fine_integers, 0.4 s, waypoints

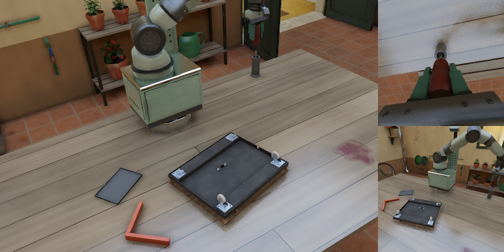R -82 522 204, 0 0 -100, 0 -100 0, 35. Camera 1191 -469 869, -73 35 -58, 48 87 -9
-8194,52219,20351,-31392,35,-46,3540

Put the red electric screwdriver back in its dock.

-8259,52411,17531,-31382,55,-52,36
